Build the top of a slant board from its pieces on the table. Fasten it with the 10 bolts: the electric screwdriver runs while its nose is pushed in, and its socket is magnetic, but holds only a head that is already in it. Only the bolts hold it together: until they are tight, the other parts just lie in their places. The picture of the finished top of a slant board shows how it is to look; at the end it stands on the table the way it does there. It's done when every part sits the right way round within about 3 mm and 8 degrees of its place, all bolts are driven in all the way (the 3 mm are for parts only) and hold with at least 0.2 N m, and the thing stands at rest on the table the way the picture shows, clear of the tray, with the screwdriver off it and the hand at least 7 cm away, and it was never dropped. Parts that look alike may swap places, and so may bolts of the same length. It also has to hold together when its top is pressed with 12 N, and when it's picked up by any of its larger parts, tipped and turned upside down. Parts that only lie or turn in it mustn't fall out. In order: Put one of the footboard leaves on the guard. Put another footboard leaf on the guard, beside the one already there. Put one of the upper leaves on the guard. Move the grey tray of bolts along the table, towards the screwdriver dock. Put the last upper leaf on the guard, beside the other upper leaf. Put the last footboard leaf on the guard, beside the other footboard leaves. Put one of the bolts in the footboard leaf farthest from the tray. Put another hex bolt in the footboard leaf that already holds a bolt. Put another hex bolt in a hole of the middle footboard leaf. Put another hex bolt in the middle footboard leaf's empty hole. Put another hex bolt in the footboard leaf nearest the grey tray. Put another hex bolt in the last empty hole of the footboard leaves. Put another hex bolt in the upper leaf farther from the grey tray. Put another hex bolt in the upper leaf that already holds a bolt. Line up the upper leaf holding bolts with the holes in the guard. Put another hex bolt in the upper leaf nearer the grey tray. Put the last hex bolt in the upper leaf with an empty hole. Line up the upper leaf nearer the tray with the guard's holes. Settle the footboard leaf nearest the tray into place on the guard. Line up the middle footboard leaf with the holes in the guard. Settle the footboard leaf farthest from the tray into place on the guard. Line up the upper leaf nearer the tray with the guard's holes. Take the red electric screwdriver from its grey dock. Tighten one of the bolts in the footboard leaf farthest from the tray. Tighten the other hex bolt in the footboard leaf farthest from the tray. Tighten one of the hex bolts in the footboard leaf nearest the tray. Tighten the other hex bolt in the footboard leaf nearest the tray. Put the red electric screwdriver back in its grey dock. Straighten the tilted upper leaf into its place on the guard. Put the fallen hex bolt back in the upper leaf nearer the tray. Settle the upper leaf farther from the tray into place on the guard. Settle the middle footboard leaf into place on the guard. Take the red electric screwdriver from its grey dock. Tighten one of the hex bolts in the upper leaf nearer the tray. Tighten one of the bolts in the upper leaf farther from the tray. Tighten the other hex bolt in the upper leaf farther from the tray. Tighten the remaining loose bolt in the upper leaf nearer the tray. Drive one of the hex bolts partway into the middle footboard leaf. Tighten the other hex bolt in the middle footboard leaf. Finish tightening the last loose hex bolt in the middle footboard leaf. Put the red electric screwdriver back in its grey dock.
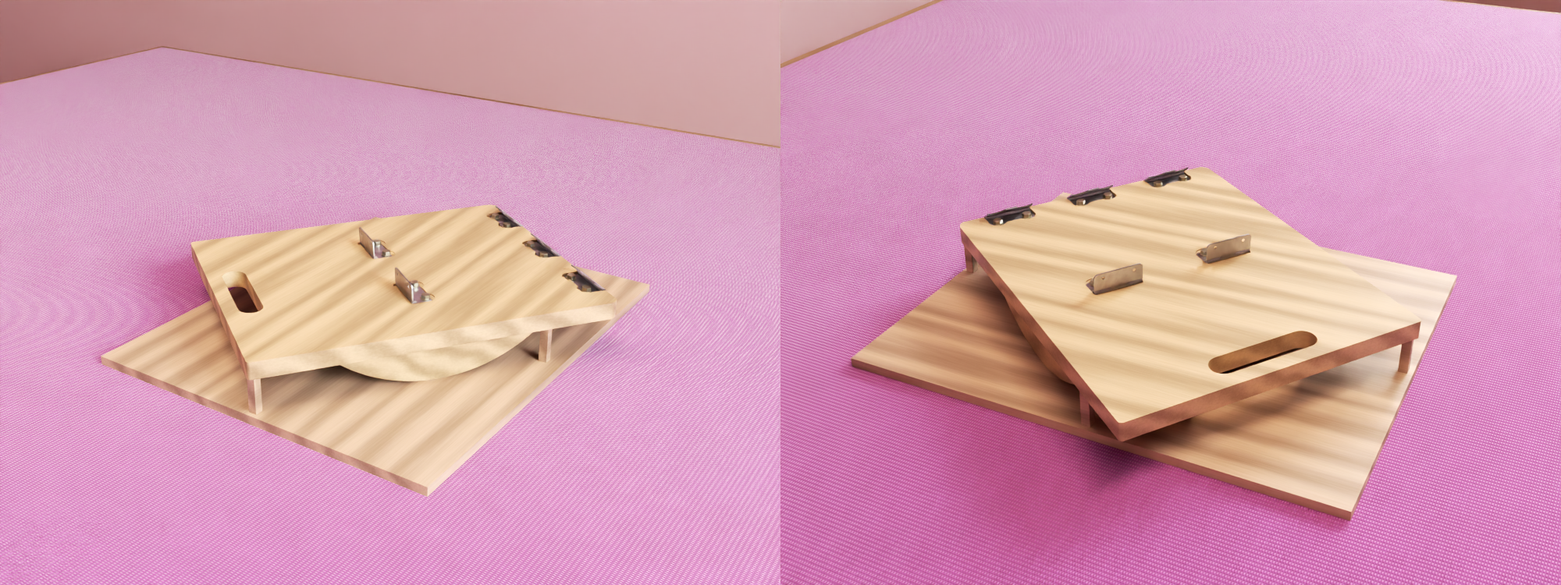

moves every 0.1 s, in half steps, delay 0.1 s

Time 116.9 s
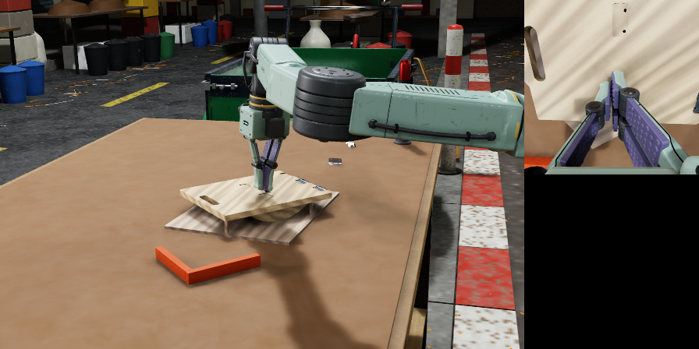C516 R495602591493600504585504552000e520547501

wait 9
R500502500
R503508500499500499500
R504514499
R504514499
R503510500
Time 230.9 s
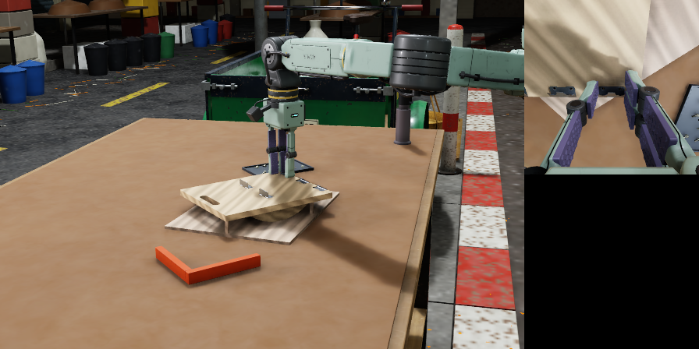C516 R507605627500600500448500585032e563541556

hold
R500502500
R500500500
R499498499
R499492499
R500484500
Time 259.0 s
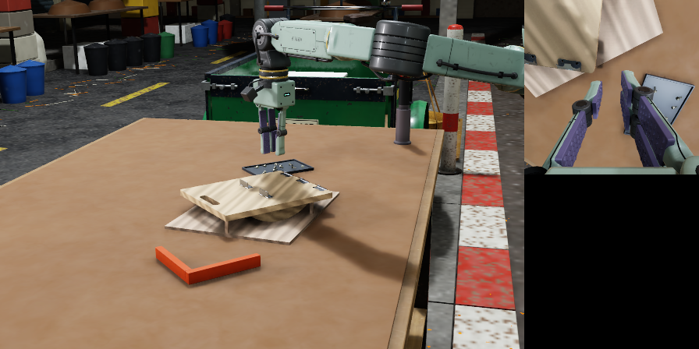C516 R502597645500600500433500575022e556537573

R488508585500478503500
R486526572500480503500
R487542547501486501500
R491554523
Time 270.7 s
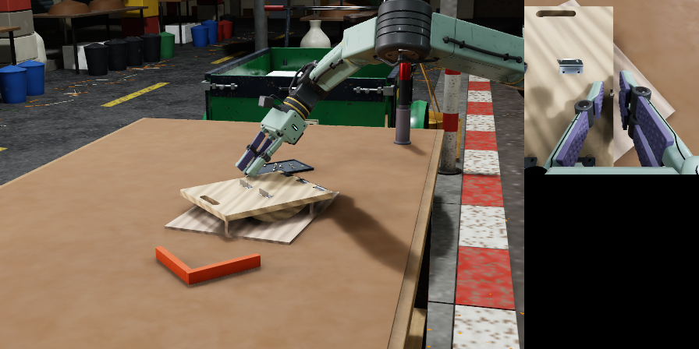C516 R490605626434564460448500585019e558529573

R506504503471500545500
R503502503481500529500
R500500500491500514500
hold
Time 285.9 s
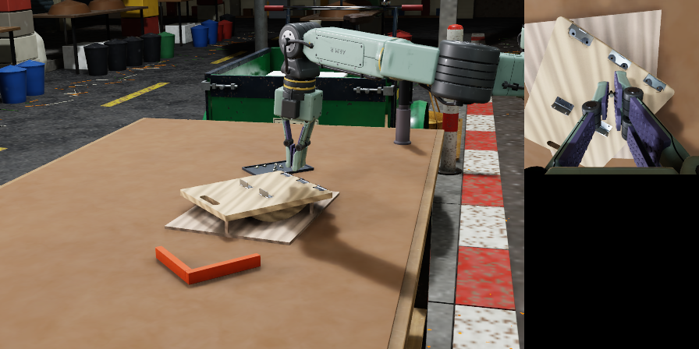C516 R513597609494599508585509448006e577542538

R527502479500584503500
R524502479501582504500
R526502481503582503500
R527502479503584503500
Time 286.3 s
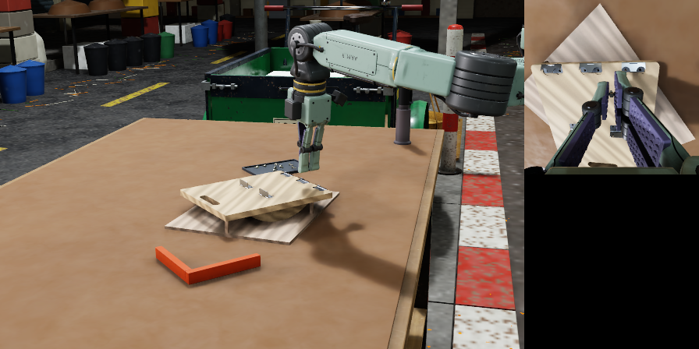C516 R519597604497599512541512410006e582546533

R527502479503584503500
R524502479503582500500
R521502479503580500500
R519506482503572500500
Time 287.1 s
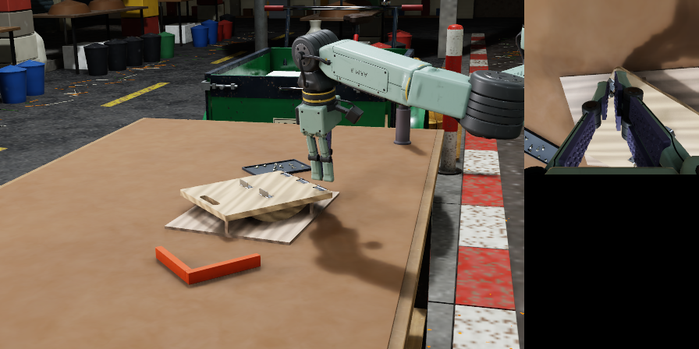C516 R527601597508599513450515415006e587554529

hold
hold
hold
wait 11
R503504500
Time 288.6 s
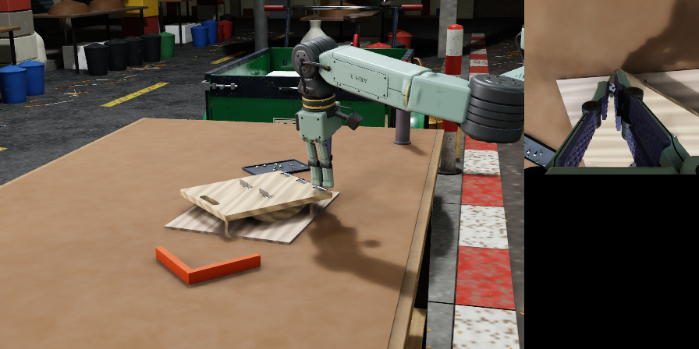C516 R527603597508599513450515415006e587556529

R503508500
R501510499
hold
R500504500
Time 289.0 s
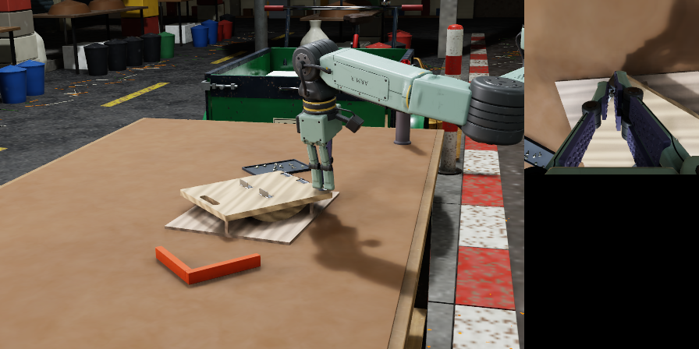C516 R527604597508599513450515415006e588556529

R500504500
hold
R500502497
R499500499
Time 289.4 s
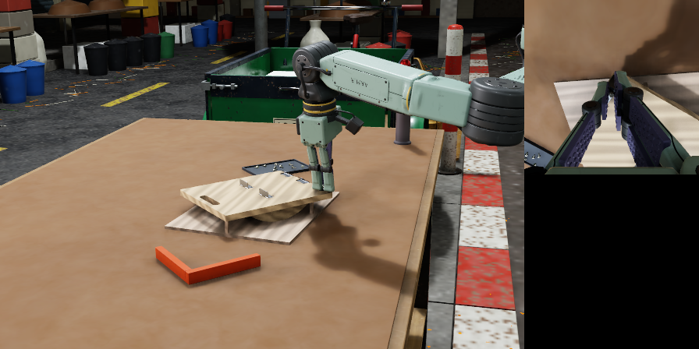C516 R527605597508599513450515415006e588557529

R497502500
hold
hold
R499500499
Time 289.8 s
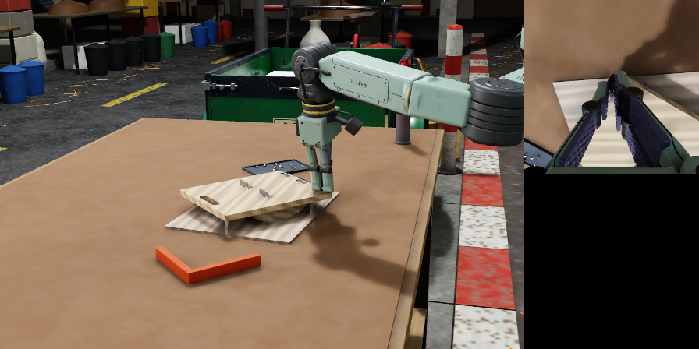C516 R527605597508599513450515415006e588557529

R497500500
hold
R500500500
hold
hold
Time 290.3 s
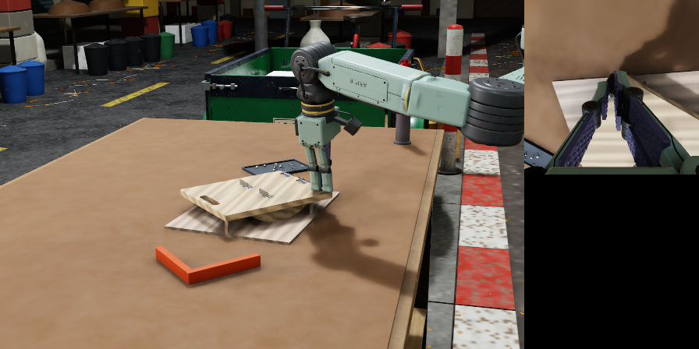C516 R526605597508599513450515415006e587557529

R500502500
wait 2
R501502499
R503502500
hold
R500502503
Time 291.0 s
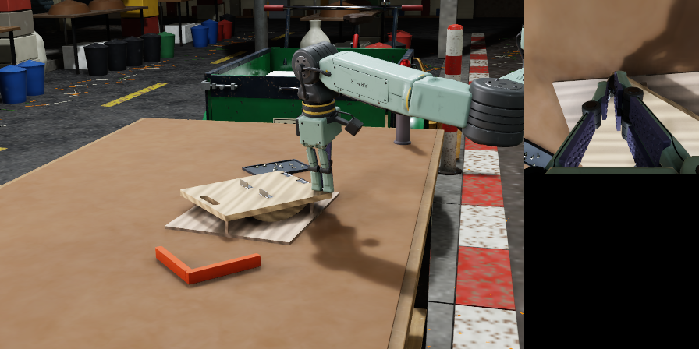C516 R527605597508599513450515415006e588557528

R499502501
R497504500
hold
hold
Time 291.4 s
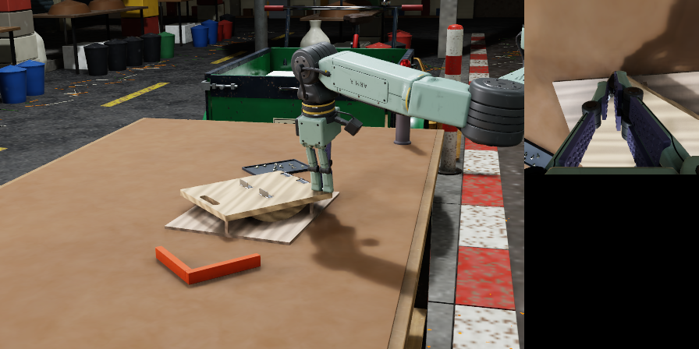C516 R526605597508599513450516415006e588557529

R499502499
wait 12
R499500499
hold
R499500499500500500514
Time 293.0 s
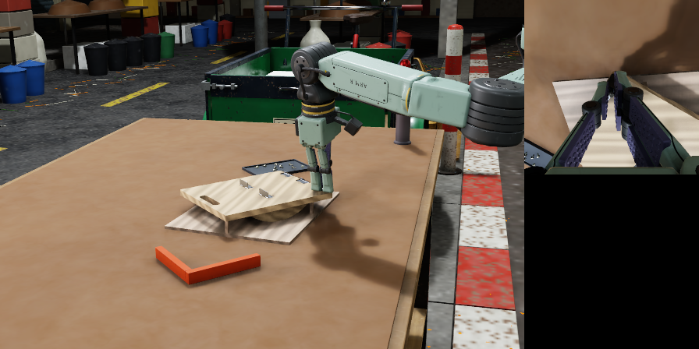C516 R526605597508599513450516415006e588557529

R500502500500500500503
hold
hold
R500500500
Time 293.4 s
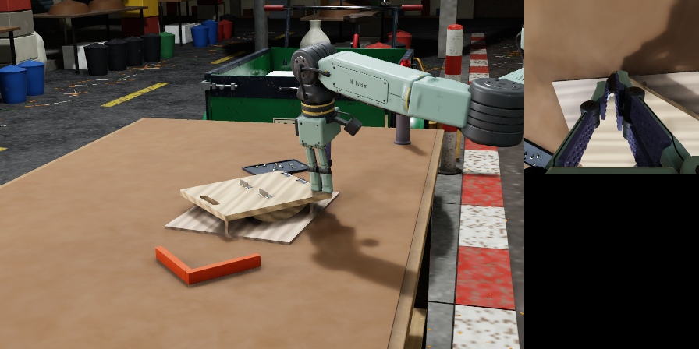C516 R526605597508599513450516415009e588557529

R500498500
R500494500
R500488500
R500486500500500500521
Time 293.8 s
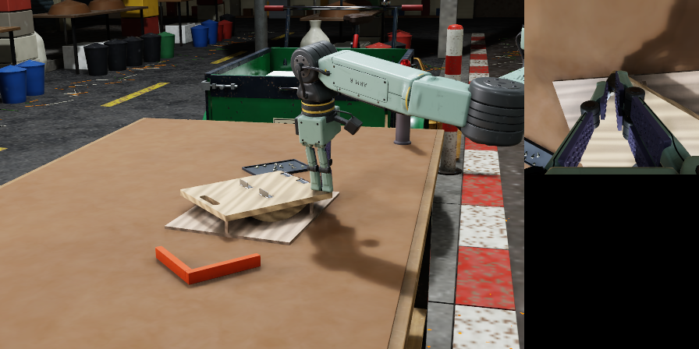C516 R526604597508599513450516415009e588557529

R500484500
R500484500500500500540
R499486501500500500540
R499490501
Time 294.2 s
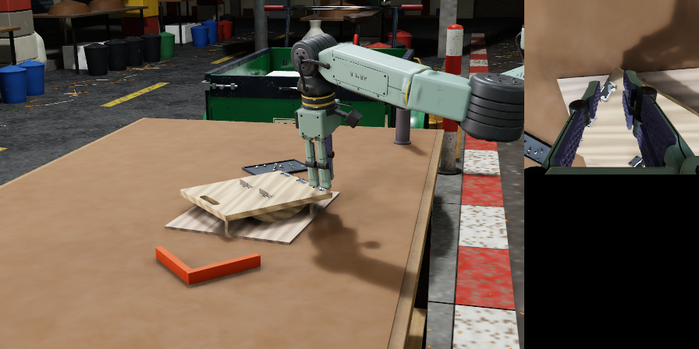C516 R526601597508599513450516415032e587555529

R500492500
hold
R501498499
hold
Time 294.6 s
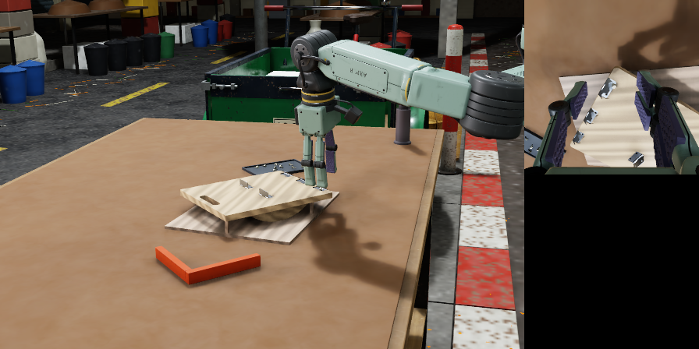C516 R526600597508599513450516415058e587554529

R500500500
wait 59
R499496504500500500464
R498486516499496501500
R495478535499492501500
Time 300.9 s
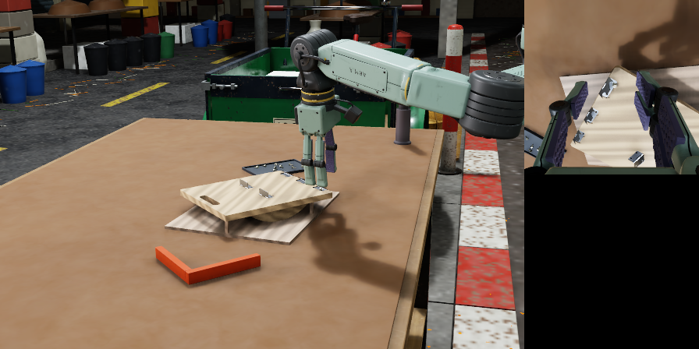C516 R526599598508599513450516415054e587554529

R489480566496484501500
R483490586494478503500
R480498597494474503500
R479500602494474503500
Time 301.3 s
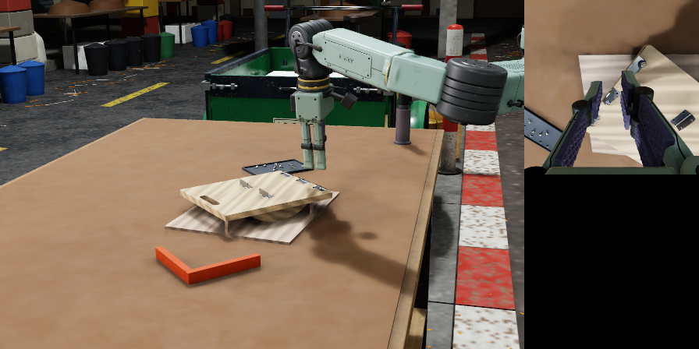C516 R524596612505599511461512409022e579550535

R482498602494474503500
R483496600496474501500
R480500597496474501500
R479504599494474503500
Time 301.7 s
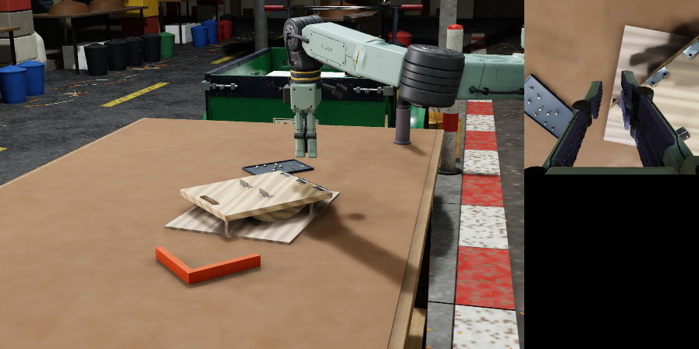C516 R520595633502600507480508402022e566546550

R479506596494476503500
R480506597496476501500
R482504599496474501500
R483506595496476501500
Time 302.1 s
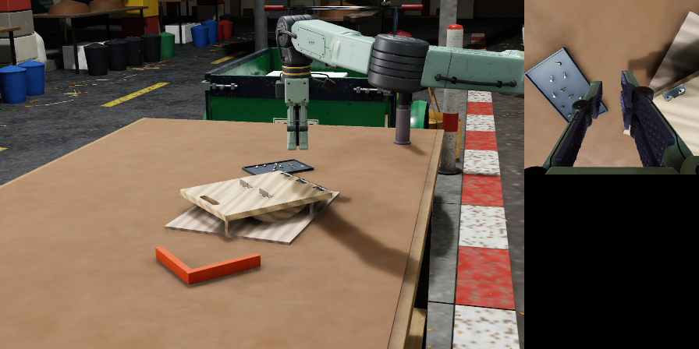C516 R515597654501600503497503400022e556543569

R485514590496478501500
R488530576496482501500
R492552547499488501500
R496564518
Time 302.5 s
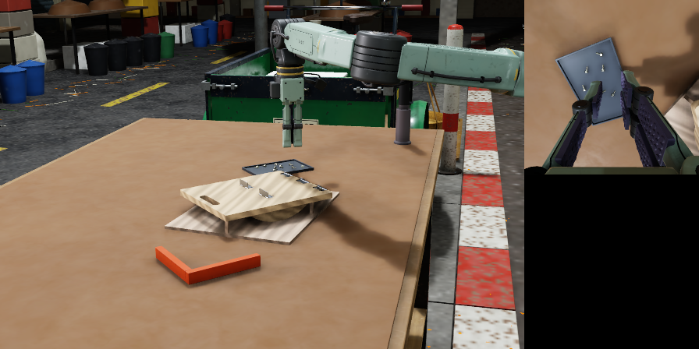C516 R513601672501600499512499401022e551543588

R499558504
R501544504
R501524501
hold
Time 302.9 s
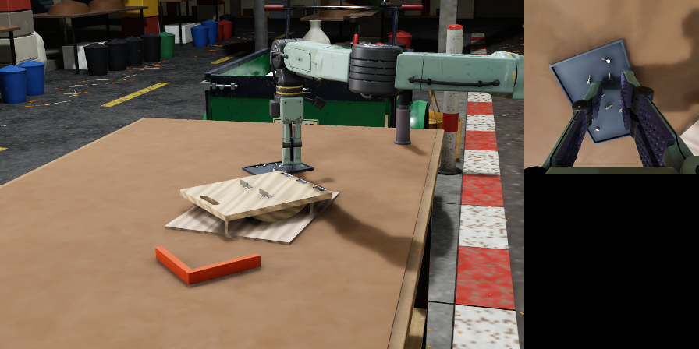C516 R512612673500600500514500401022e550548591

hold
hold
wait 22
R500500500500500500490
R499504501500504500500
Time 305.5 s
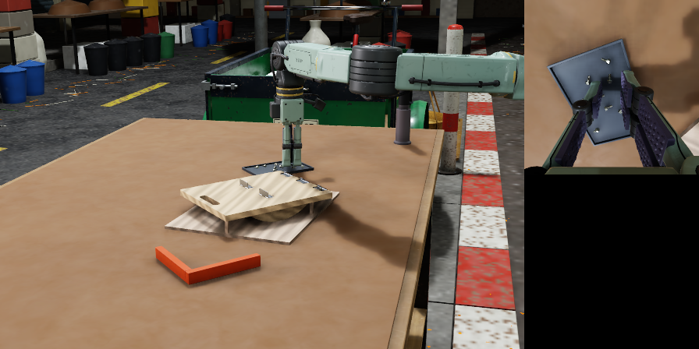C516 R512612673500600500514500401022e550549590

R499508501500506500500
R499512501500506500500
R500514500
R501512501
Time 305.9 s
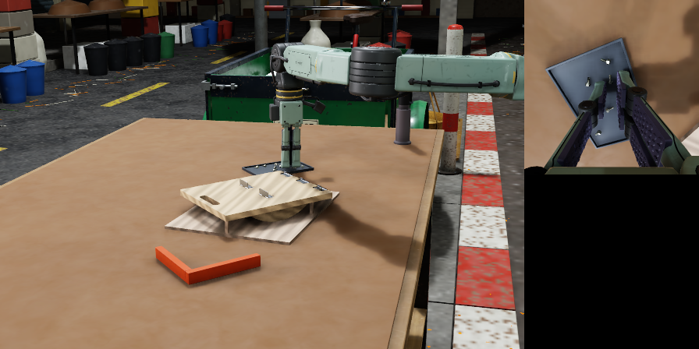C516 R512614673500600500510500400012e550549591

R501510501
hold
hold
R500502500500500500494
hold
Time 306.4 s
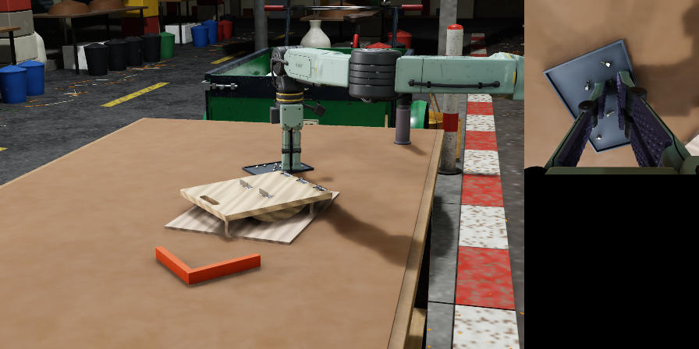C516 R512615673500600500510500400012e549550591

hold
hold
R500496500
R500496500500500500497
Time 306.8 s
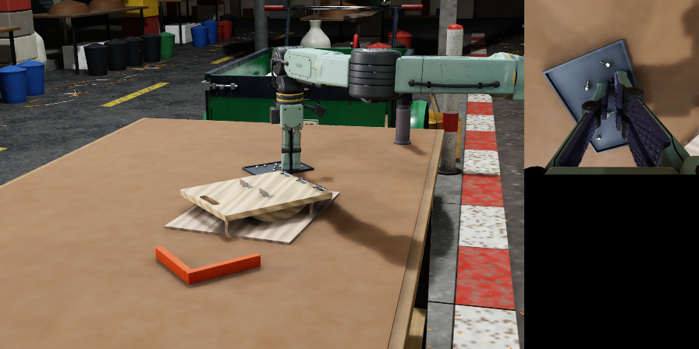C516 R512616673500600500510500400007e549550591

R499502501
hold
hold
hold
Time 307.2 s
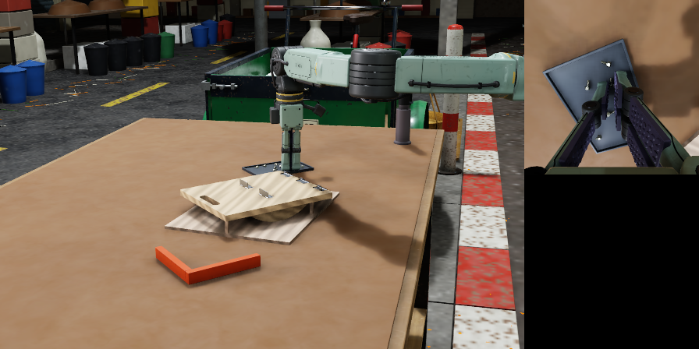C516 R512616673500600500510500400006e549550591

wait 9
R500496500
R497478497
R493454493500498500500
R490430484500490500500
R489420474500476500500
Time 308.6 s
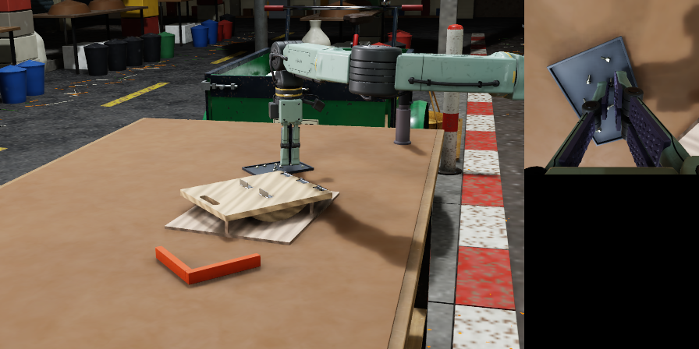C516 R512611673500600500510500401006e550548591

R486440466500452500500
R482470462500434500500
R482492462499424499500
R484500460499420499500
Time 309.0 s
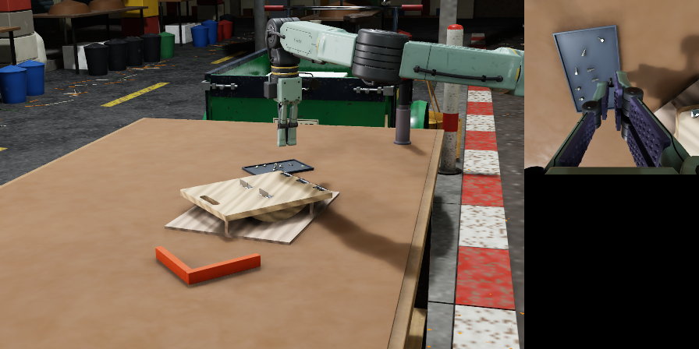C516 R509599666500600500540500409006e551541586

R484502463500422500500
R485502464500422500500
R485502464500420500500
R488502464500422500500
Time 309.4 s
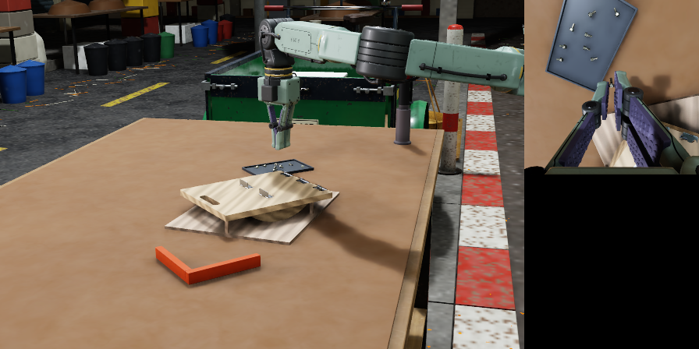C516 R505599658500600500584500446006e553540581

R486502463500420500500
R488500464500420500500
R488500464500420500500
R486500466500422500500
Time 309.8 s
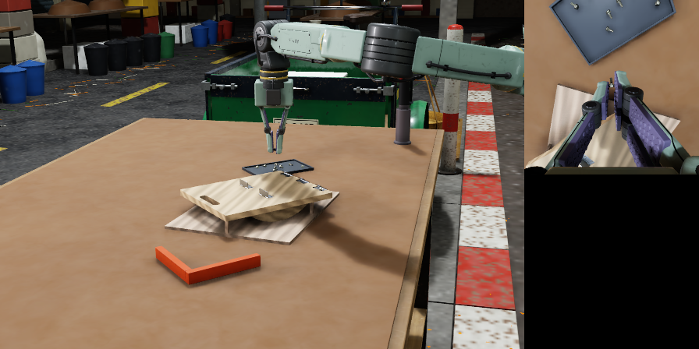C516 R502599651500600500600500501006e554538576

R485500464500420500500
R486500466500422500500
R486500466500422500500
R486500466500422500500
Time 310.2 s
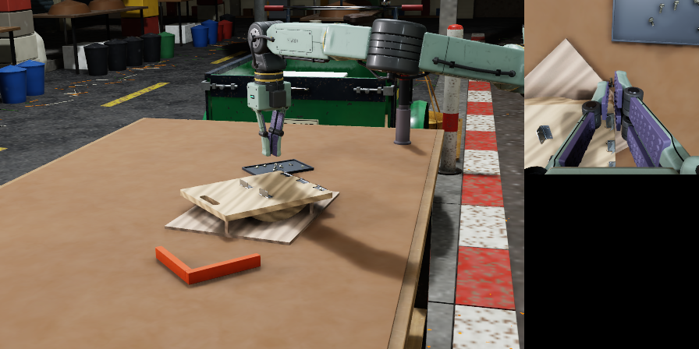C516 R500599643500600500583500555006e556536572

R486502469499420499500
R483500469499420499500e504498490
R481498471500422500500
R479498470499422501500
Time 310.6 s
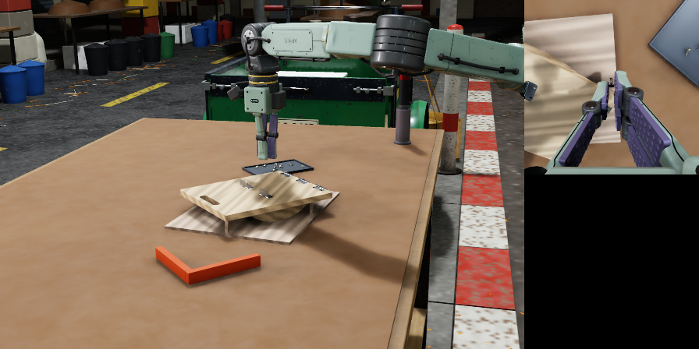C516 R496599637500600500539500592006e557535570

R481498469499422501500
R482498467500422500500
R483502469500424500500
R486506472500430500500
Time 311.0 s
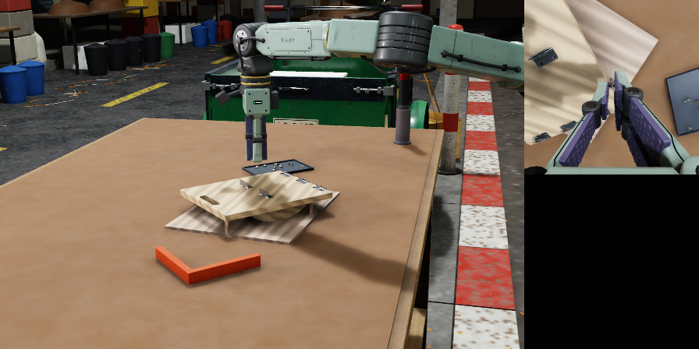C516 R492599630500600500483500599006e558533568

R489516480500452500500
R492520491500476500500
R496516499500490500500
hold
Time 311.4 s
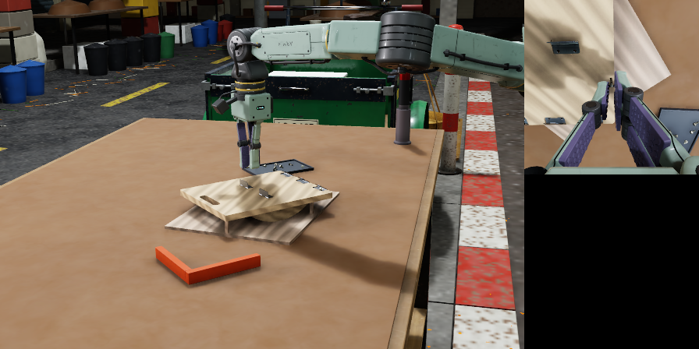C516 R490601626500600500449500586006e558534568

hold
hold
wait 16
R499508499
R497518500
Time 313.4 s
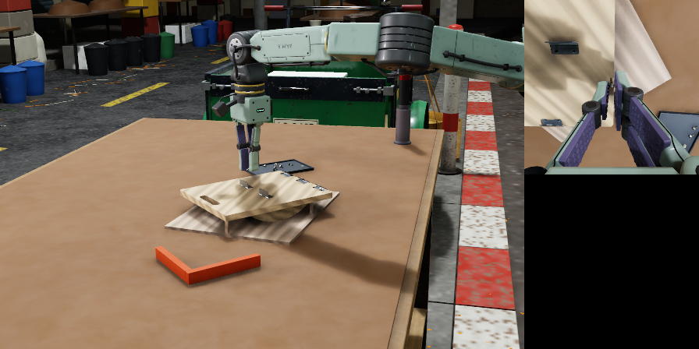C516 R490602626500600500448500585006e558534568

R497518500
R500512500
R501504499
R501502499500500500513
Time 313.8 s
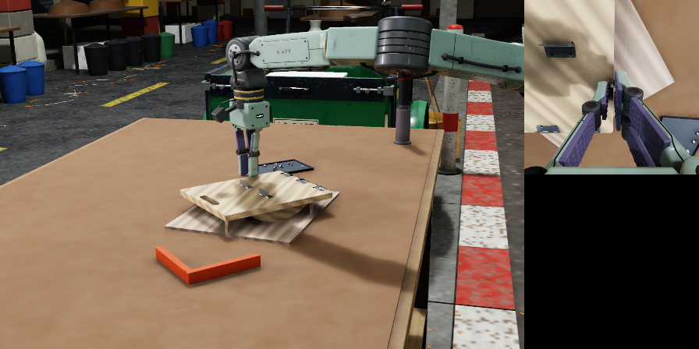C516 R489605626500600500448500585006e558535568

hold
hold
hold
hold
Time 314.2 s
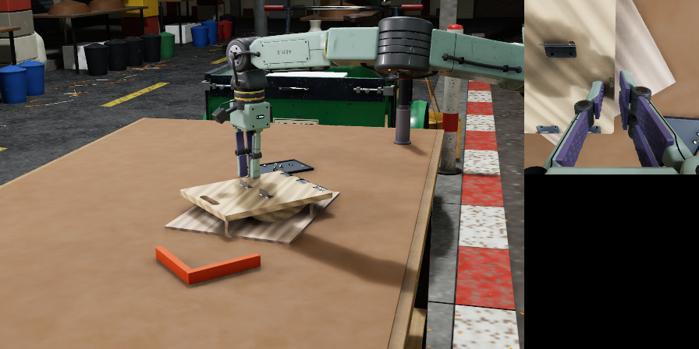C516 R490606625500600500448500585020e558536568

R496498499497500506500
R493496496493502513500
R492496494490502518500
R492496494488500520500
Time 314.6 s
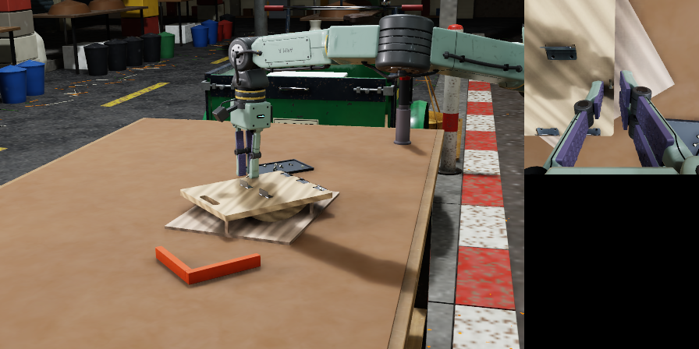C516 R489605625496600497448500586019e559534567

R494496497486500522500
R497496500481500529500
R503500503474500542500e510470502
R510502504465500556500e501498501
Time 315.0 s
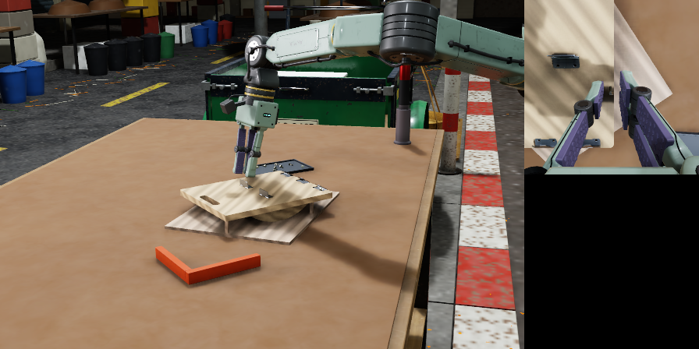C516 R487604624479597487448500586019e560528567

R513502507461500566500e491508517
R511504509458500569500
R508506509457500570500
R507510507458500569500
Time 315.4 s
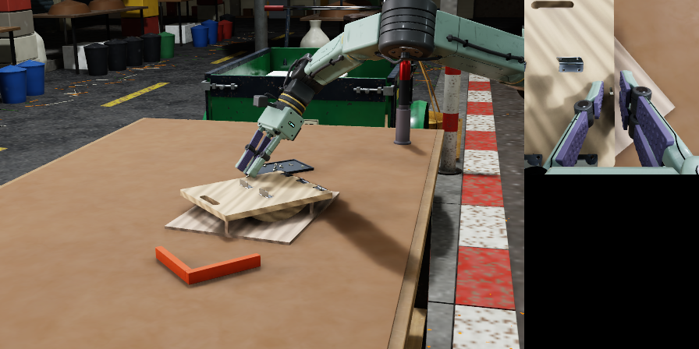C516 R490605625440571463448500586019e559527571

R507508504465500556500
R504504501475500541500
R503502500486500522500
R500502500494498508500
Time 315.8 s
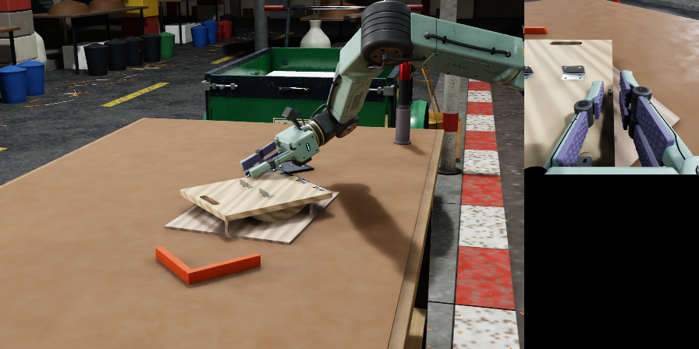C516 R491606627418531451449500586019e553532586

hold
hold
hold
hold
hold
